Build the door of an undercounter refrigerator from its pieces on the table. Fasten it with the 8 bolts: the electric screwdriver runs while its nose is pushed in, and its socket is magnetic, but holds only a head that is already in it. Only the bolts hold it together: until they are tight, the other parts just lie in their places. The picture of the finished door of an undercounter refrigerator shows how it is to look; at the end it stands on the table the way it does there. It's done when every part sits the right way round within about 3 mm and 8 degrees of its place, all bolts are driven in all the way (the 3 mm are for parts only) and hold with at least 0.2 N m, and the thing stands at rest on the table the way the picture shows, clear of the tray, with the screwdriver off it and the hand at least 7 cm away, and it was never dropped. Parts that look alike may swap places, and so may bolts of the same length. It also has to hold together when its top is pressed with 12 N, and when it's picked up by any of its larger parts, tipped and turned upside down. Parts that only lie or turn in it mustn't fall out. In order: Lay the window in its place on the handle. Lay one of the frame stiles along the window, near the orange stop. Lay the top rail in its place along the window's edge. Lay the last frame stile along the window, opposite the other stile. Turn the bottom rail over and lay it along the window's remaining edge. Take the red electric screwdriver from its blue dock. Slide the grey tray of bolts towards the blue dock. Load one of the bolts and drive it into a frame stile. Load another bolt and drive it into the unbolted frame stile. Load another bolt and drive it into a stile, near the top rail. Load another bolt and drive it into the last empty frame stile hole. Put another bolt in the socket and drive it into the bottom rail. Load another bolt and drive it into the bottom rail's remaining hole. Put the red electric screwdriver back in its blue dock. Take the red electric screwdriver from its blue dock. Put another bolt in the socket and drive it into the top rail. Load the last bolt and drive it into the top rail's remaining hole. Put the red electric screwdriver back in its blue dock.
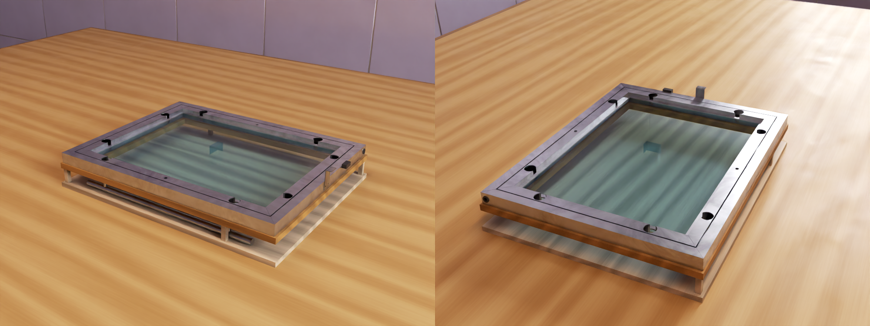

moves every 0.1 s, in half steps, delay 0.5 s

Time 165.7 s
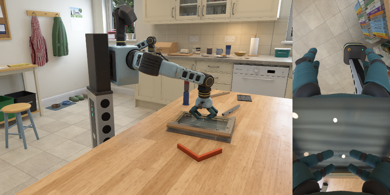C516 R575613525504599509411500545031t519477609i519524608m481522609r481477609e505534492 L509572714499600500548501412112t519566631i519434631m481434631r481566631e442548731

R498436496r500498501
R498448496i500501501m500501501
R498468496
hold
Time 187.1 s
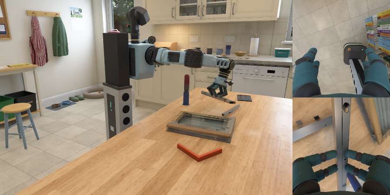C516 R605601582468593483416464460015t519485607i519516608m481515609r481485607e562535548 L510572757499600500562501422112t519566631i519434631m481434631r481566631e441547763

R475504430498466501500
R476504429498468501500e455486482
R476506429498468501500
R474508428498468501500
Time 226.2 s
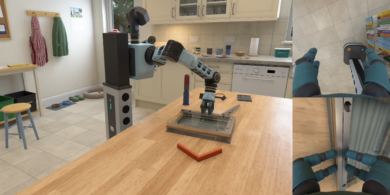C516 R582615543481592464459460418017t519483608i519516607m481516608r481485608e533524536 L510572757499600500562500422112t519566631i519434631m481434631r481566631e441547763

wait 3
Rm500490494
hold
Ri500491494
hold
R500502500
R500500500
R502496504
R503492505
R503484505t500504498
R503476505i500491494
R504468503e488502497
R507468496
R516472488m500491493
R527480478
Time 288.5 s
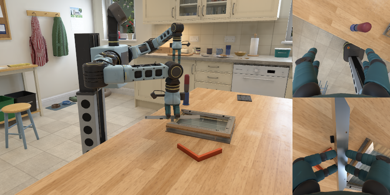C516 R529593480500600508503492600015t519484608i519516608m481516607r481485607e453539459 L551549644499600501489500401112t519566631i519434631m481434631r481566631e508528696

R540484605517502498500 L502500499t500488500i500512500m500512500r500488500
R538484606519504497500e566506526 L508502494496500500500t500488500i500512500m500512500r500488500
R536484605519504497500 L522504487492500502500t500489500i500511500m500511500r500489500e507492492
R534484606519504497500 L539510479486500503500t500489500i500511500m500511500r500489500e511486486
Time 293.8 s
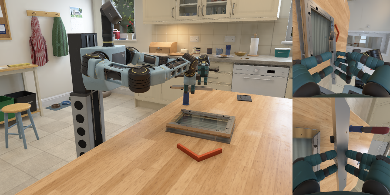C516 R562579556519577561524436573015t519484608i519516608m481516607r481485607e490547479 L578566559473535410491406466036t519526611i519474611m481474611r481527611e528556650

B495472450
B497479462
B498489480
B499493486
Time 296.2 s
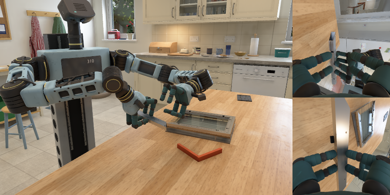C516 R502579445550577540561436546015t519484608i519516608m481516607r481485607e399547423 L517567438427535442473406478036t519526611i519474611m481474611r481527611e528556542

hold
hold
hold
hold
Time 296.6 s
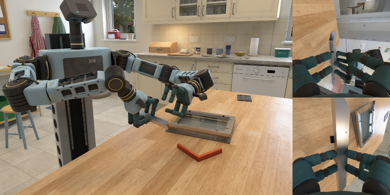C516 R503579446550577539561436547015t519484608i519516608m481516607r481485607e399547423 L518567440427534441473406478036t519526611i519474611m481474611r481527611e528556542

hold
hold
hold
hold
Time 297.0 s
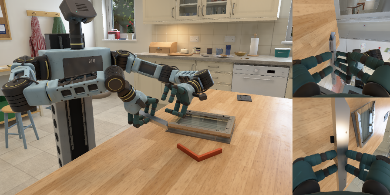C516 R503579446550577539561436547015t519484608i519516608m481516607r481485607e399547423 L518567440427534441473406478036t519526611i519474611m481474611r481527611e528556542

hold
hold
hold
hold
hold
hold
hold
Rt500503499
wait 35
L498512501495500504500
L500530500488500512500
L501546497483502520500
L501552497480502523500
L496542497485502519500
hold
L496508500495500504500
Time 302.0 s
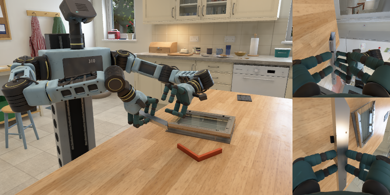C516 R503579446550577539561436547015t519484608i519516608m481516607r481485607e399547423 L518567440427534441474406479036t519526611i519474611m481474611r481527611e528556542

hold
hold
hold
hold
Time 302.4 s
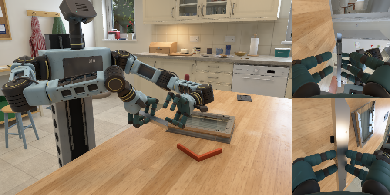C516 R503579446550577539561437547015t519484608i519516608m481516607r481485607e399547423 L519575439423519439485402488036t519526611i519474611m481474611r481527611e525564540

hold
hold
hold
hold
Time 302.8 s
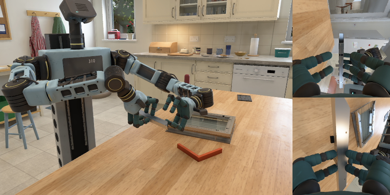C516 R503579446550577539561436547015t519484608i519516608m481516607r481485607e399547423 L518576439422516439487401490036t519526611i519474611m481474611r481527611e524565540

hold
hold
hold
hold
hold
Rt500504498
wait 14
L489500496t500499500i500501500m500501500r500499500
L473502486503500501500t500496498i500507497m500507497r500493497
L459506476t500492496i500512494m500512494r500488494
L452506470t500489493i500516490m500516490r500484490
L456506468501500502500t500501500i500498500m500498500r500502500
L460506473t500504502i500493503m500493503
L470504479r500509505
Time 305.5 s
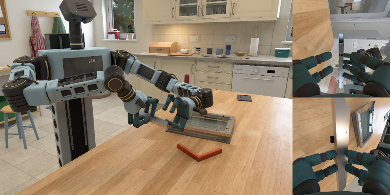C516 R503579446550577539561436547015t519484608i519516608m481516607r481485607e399547423 L518576438422516439487401490036t519526611i519474611m481474611r481526611e524565540

L481502489
hold
hold
Lt500495500i500505500m500505500r500495500
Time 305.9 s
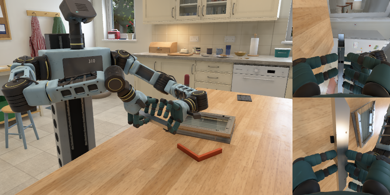C516 R503579446550577539561436547015t519484608i519516608m481516607r481485607e399547423 L511577433422516440488401489019t519520607i519484605m481484605r481516605e523566537

Rr500506496 Li500505500m500505500
hold
Lt500498499i500504499m500504499r500496498
Lt500495497i500507496m500507496r500492496
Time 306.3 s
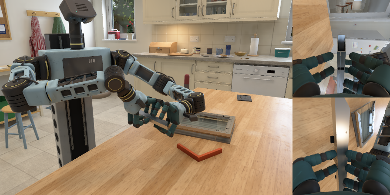C516 R503579446550577539561436547015t519484608i519516608m481516607r481485607e399547423 L508578431422516439489401489030t519523609i519477609m481477609r481523609e522567535

Rt500503499 Lt500492495i500512493m500512493r500488493
Lt500491495i500513492m500513492r500487492
Rr500506497
Lt500494497i500509495m500510494r500490494
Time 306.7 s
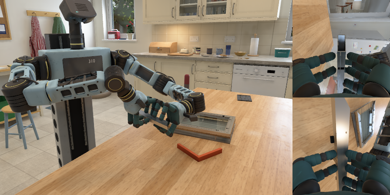C516 R503579446550577539561436547015t519484608i519516608m481516607r481485607e399547423 L508578431422516439489401489021t519518609i519481609m481481609r481518609e522567535

hold
hold
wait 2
Lr500490493
hold
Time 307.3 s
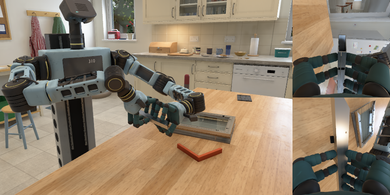C516 R503579446550577539561436547015t519484608i519516608m481516607r481485607e399547423 L508578431422516439489401489008t519513606i519488606m481487606r481512606e522567535

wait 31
Lm500510493
hold
Ri500492494m500493495r500505498
Rt500501500i500497498m500497498r500502499
Rt500499500i500501500m500501500r500499500
Rt500497500i500503500m500503500r500497500
R496498502t500495500i500504500m500504500r500496500
Rt500496500r500496500
Ri500503500
Rm500502501r500498501
Rt500496501i500504501m500504501r500496501
R498498501i500504501m500504501
Rm500504501r500496501
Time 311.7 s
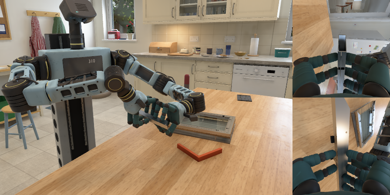C516 R503579446550577539561436547020t519482608i519518608m481518608r481482607e399547423 L508578431422516439488401489008t519513607i519488606m481487606r481512606e522567535

R496496502
hold
R495494498r500499501
R494492496
R484478490
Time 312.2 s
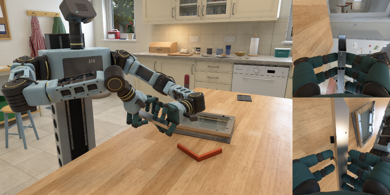C516 R503579446550577539561436547031t519476609i519523609m481523608r481477608e399547423 L508578431422516439488401489008t519513607i519488606m481487606r481512606e522567535

R473460482
R462442472
R455432467
R445434460497500504500
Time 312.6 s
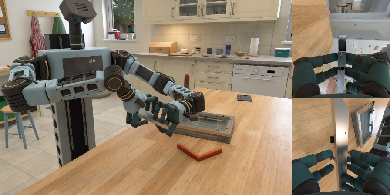C516 R502579446550577539561436547032t519476609i519524609m481525609r481475609e399547423 L508578431422516439488401489008t519513607i519488606m481487606r481512606e522567535

R436444456495500507500
R424460444491500513500
R414476433488498517500
R407488428486498520500
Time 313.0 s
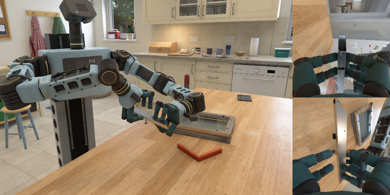C516 R498572442550577539561436547032t519476609i519524609m481525609r481475610e396545421 L508578431422516439489401489008t519513607i519488606m481487606r481512606e522567535

R406494426483500524500
R404496427481500525500
R404496427481500525500
R404496427483500524500
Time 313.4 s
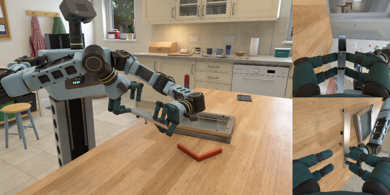C516 R487563434547581536564441549032t519475609i519524609m481525609r481475610e389540419 L508578431422516439489401489008t519513607i519488606m481487606r481512606e522567535

R403496425483500524500
R405498424481500525500
R404498427481500525500
R404500427481500525500
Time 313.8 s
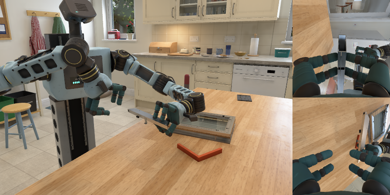C516 R471562421536589528571454554032t519475609i519524609m481525609r481475610e380537417 L508578431422516439488401489008t519513607i519488606m481487606r481512606e522567535

R404500427481500525500
R404500427483500524500
R407498428483500524500
R417498436485500523500
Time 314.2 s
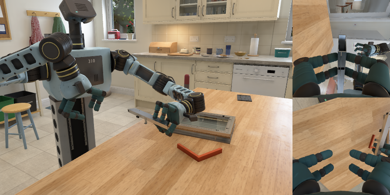C516 R454562407524595518576470558032t519475609i519524609m481525609r481475610e372534417 L508578431422516439488401489008t519513607i519488606m481487606r481512606e522567535

R432498447487500520500
R454498465489500514500
R471498481
R485498492
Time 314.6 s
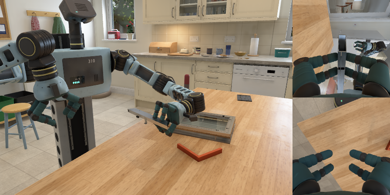C516 R438562394511599509578486560032t519475609i519524609m481525609r481475610e365532418 L508578431422516439488401489008t519513607i519488606m481487606r481512606e522567535

hold
R498500501
hold
hold
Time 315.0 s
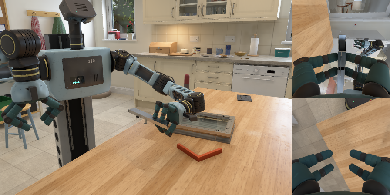C516 R427562385502600502579498561032t519475609i519524609m481525609r481475610e361531418 L508578431422516439488401489008t519513607i519488606m481487606r481512606e522567535

hold
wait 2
L499500503503502496500
R499498503 L500502504506506490500
L503504505514512480500
